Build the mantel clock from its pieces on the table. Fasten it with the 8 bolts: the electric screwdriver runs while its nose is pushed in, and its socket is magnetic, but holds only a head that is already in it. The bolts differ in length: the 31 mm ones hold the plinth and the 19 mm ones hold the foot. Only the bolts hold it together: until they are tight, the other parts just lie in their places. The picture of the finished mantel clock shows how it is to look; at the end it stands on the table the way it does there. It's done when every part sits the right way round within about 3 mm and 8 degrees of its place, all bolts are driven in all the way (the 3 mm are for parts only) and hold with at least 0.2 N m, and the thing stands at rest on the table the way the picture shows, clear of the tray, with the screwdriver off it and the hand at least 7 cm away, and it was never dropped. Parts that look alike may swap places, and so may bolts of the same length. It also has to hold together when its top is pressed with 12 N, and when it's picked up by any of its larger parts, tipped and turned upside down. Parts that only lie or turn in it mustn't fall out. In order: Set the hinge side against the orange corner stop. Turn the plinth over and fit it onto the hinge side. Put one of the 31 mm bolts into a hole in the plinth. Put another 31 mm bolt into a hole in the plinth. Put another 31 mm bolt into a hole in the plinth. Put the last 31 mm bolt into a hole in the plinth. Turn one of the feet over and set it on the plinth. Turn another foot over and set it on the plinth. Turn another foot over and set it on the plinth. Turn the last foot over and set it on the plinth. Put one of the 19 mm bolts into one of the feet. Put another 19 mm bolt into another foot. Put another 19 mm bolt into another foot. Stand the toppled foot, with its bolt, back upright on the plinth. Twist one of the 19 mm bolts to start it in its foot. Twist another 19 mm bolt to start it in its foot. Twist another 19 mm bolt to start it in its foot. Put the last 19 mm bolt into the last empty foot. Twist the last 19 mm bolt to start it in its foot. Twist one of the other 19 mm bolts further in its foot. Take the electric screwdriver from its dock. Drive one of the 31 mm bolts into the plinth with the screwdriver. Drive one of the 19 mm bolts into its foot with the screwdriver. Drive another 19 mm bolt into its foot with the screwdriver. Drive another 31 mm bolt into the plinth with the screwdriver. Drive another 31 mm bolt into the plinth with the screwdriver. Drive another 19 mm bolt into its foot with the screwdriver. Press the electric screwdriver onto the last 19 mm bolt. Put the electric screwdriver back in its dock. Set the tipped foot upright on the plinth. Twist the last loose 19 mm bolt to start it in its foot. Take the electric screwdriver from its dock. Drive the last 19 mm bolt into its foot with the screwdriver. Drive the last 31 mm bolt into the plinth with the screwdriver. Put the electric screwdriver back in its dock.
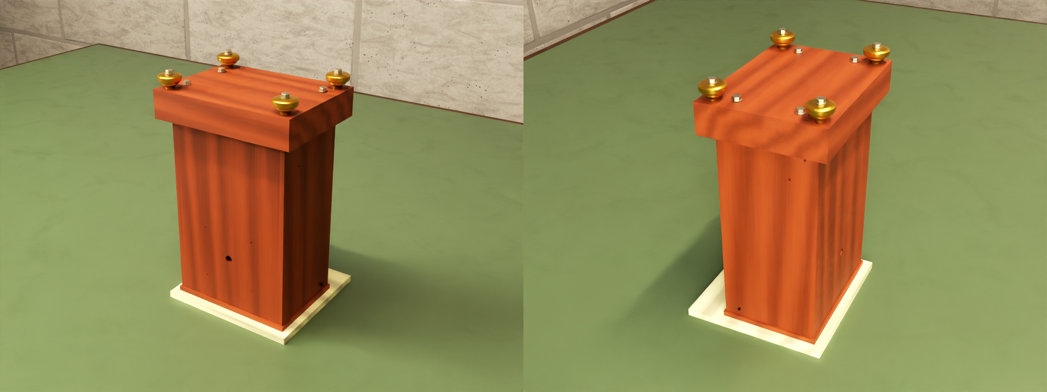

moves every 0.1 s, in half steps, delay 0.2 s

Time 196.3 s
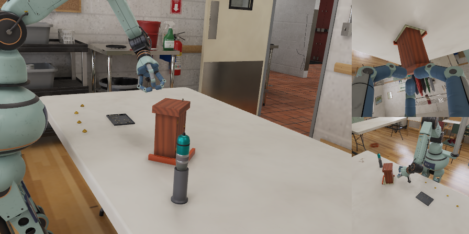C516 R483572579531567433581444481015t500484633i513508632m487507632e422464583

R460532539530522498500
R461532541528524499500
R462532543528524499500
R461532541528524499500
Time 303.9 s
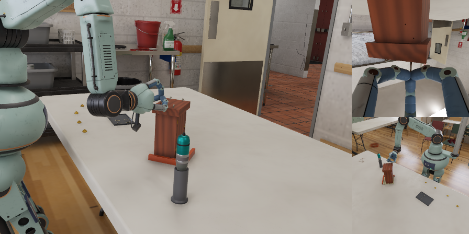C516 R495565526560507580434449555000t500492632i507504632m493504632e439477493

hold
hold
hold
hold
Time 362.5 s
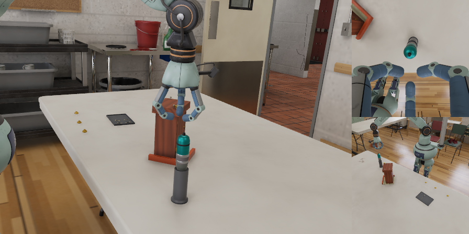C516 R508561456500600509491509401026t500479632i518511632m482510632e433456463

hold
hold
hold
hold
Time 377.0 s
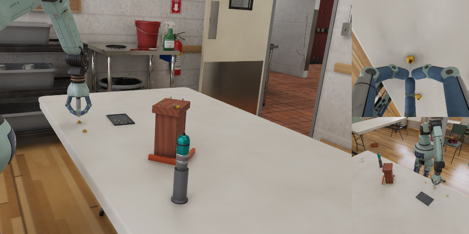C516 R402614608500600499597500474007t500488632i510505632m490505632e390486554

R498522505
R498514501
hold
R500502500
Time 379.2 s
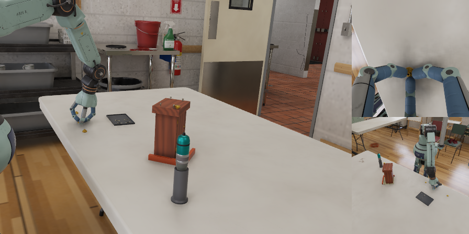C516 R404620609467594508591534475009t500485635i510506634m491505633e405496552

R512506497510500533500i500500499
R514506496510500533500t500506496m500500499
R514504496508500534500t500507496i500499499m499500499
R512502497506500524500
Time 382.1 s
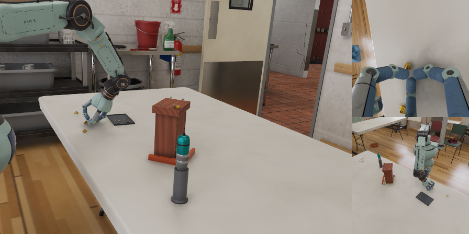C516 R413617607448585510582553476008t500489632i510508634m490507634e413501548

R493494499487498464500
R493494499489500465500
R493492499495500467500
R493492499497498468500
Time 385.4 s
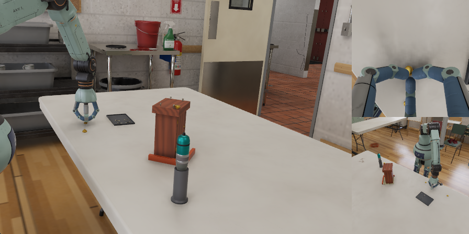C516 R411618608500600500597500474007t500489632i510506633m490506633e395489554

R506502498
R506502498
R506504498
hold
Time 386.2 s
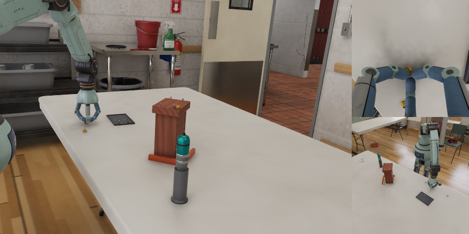C516 R412618607500600500597500474007t500489632i510506633m490506633e396489553

R501492502
R501488502t500496500i503501500m497502500
R498488501t500495500i504503500m496502500
R494490501t500497500i503502500
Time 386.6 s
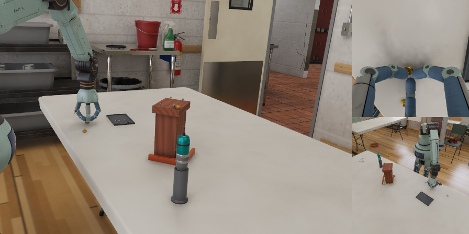C516 R413617607500600500597500474010t500487632i511506633m489507633e396488553

Rt500494500i506503500m494503500
R498496501
Ri504502500
hold
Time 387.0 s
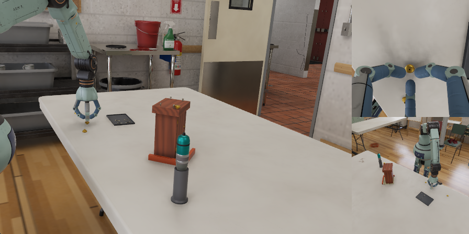C516 R412615607500600500597500474023t500480632i517509633m483510632e395487553

hold
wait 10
R498510501
R498526501
R499532503
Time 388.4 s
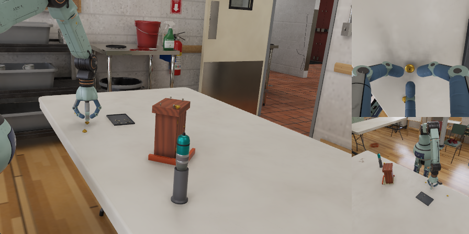C516 R412615607500600500597500474026t500479632i518510633m482511633e395488553

R501526502
R500516500
R499508498
hold
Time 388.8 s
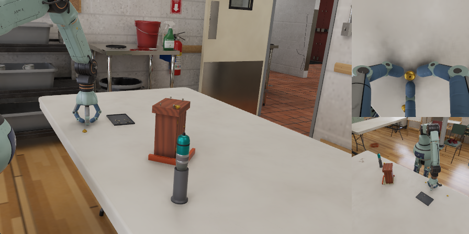C516 R411621608500600500597500474026t500479632i518510633m482511633e395492554

hold
hold
hold
Rt500500501
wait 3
R500500500
R500498500t500505500i496498500m504498500
hold
Rt500505500i496498500m504498500
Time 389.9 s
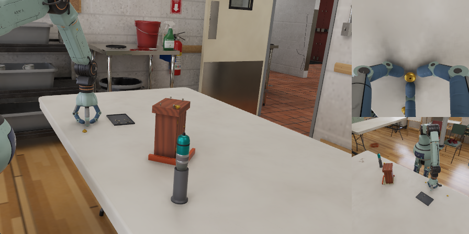C516 R411621608500600500597500474025t500480633i518510633m482510632e395492554

Rt500504500i496498500m504497500
Rt500501500i496497500m504497500
Rt500500499i498499499m501499499
R502502499t500502498i496498497m504498497
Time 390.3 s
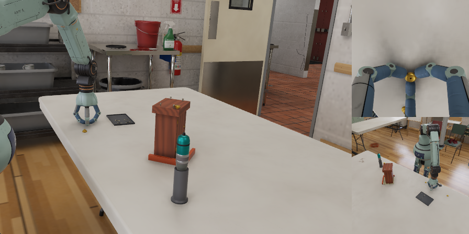C516 R411621608500600500597500474016t500485633i514508633m486508633e395492554

Rt500504497i495497496m505498496
R500500500
Rt500503498i496498497
hold
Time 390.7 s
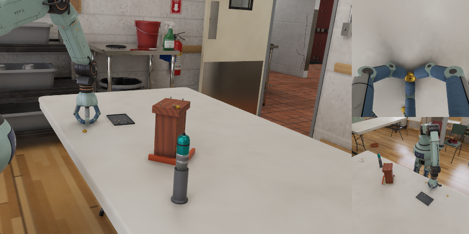C516 R411621608500600500597500474015t500485632i514508632m487508632e395492554

hold
R500502500
hold
hold
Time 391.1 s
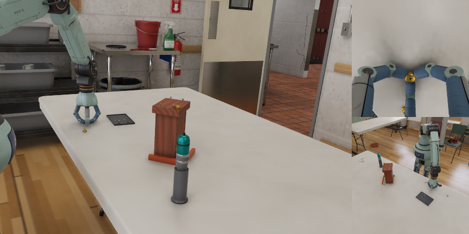C516 R411621608500600500597500474015t500485632i514508632m487508632e395492554

hold
hold
hold
R500502500
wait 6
R500500500i496497498
Rm504497498
hold
hold
hold
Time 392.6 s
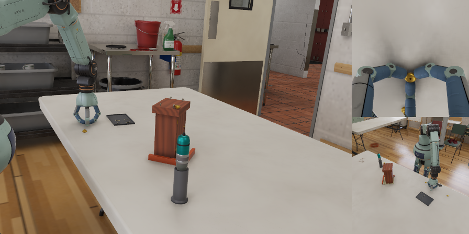C516 R411622608500600500597500474015t500485632i514507632m487507632e395492554

hold
hold
Rm504498497
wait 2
R502490499
R507472497500498500500
R522458486498492501500
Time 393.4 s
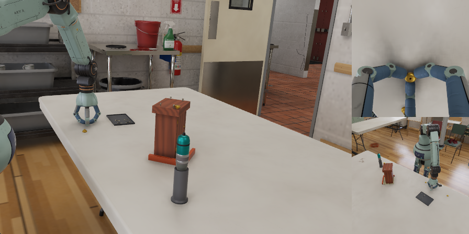C516 R411621608500600500597500474015t500485632i514507632m487507631e395491554

R545452474494484502500
R565450463493478503500
R577450456491474504500
R579450455491472504500
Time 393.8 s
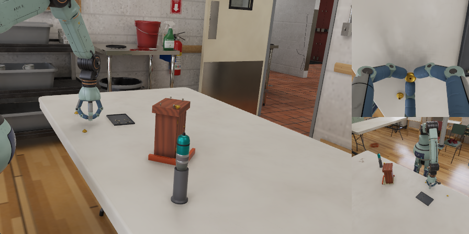C516 R419612603499600498598500482015t500485632i514507632m487507631e400484549

R581448454493472503500i495498497m503498498
R578450453493474505500
R578452453496474506500
R578452453496474506500i496497497
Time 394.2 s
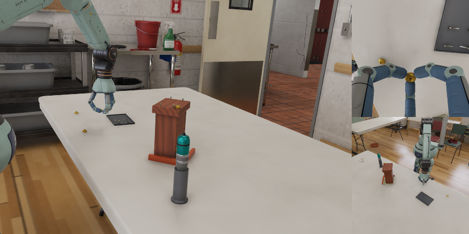C516 R436601593497600492600503503015t500485632i514508632m487507631e409478542

R580450453495474504500m504498498
R580448453498474505500
R576448454500474504500
R578448453500472504500
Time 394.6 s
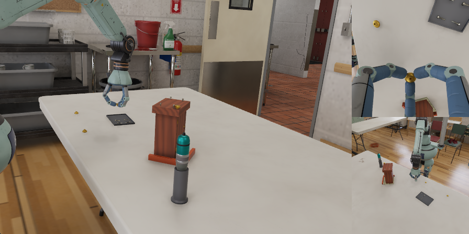C516 R453590582495599489597508523015t500485632i514507632m486507632e416473533

R579448451500472504500
R580450453502474504500
R580452453502474504500
R582456452502472504500
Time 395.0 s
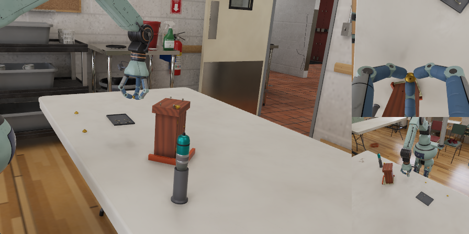C516 R470578572493599489590511543015t500485632i514507632m486507632e423471525

R580460453503472503500
R582468452503472501500
R587476449503472501500
R589486449503472501500
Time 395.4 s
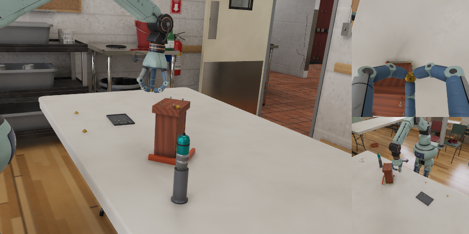C516 R488568561492599490578512561015t500485632i514507632m486507632e430473518

R585494450503474501500
R577500452503476501500
R566502456504478498500
R548508470503484497500
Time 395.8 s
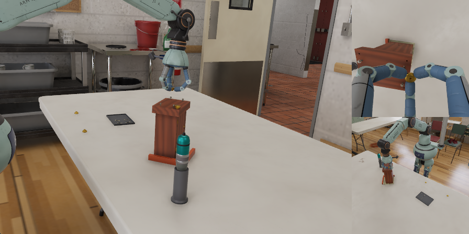C516 R507566550493599491564511576015t500485632i514507632m486507632e440483512

R530520483501490497500
R514522492
hold
hold
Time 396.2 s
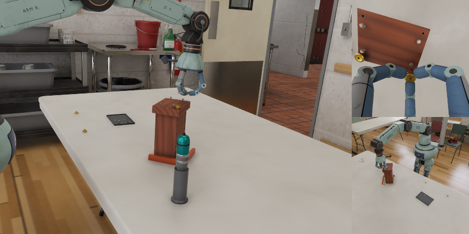C516 R517569544494600493555509583015t500485632i514507632m486507632e444490510

hold
hold
hold
hold
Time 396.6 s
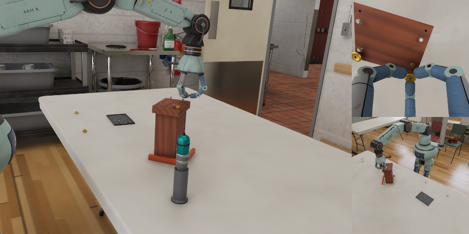C516 R517569544495600492555509583015t500485632i514507632m486507632e444489510

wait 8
R500502500
R501506502
R501512506
R501514506
R501512502
R500508500
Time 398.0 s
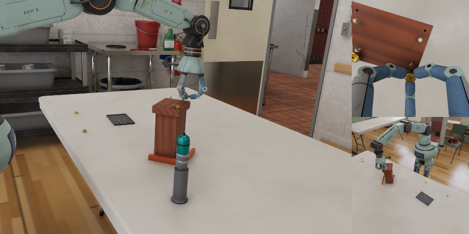C516 R517571545495600492555509583015t500485632i514507632m486507632e444491511

R500506500
R500504500
hold
R500502500
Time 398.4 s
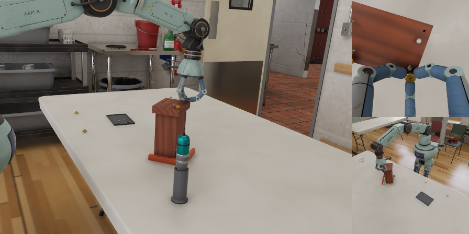C516 R517573545495600492555509583015t500485632i514507632m486507632e444492511

hold
hold
hold
hold
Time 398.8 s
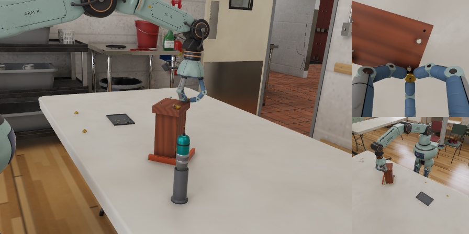C516 R517573545495600492555509583015t500485632i514507632m486507632e444492511

hold
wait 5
Rt500502499i497499498
Rt500501500i499499500m501499500
Rt500499500i501500500m499501500
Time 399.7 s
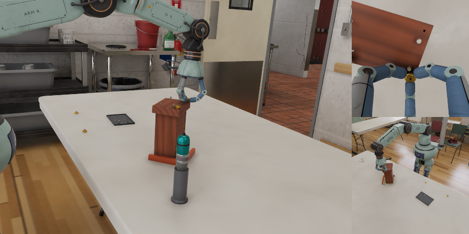C516 R517573545495600492555509583015t500485632i514507632m486507632e444492511

R500502500t500498500i502501500m498501500
Ri501501500
hold
Rt500497500i503502500m498501500
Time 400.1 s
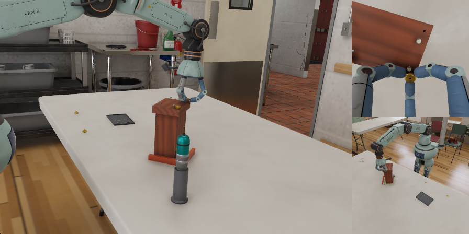C516 R517573545495600492555509583018t500483632i515508631m485508632e444492511

hold
Ri504502501
Ri503502501
hold
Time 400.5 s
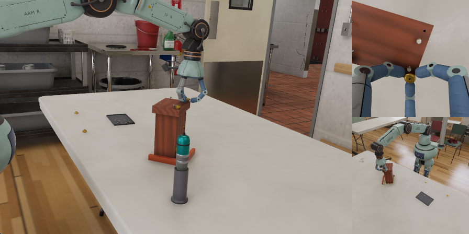C516 R517573545495600492555509583023t500480632i517509631m483509632e444492511

R500500500
R500498500
R500494500
R500488500i500500501
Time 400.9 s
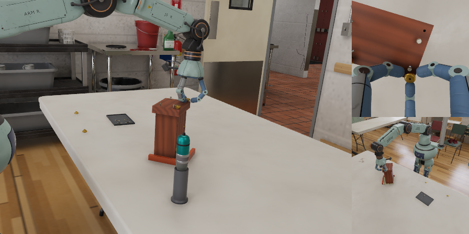C516 R517573545495600492555509583025t500480632i519510632m483509632e444492511

R500484500m499501500
R500480500
R500476500i499500500m499501501
R500476500
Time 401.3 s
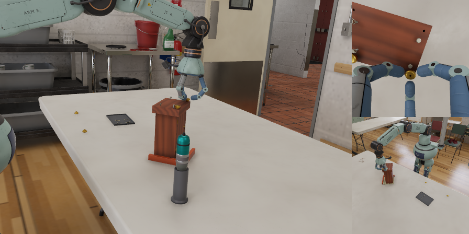C516 R517570545495600492555509583025t500480632i519510632m482510632e444490511

R500486500t500499500
hold
hold
hold
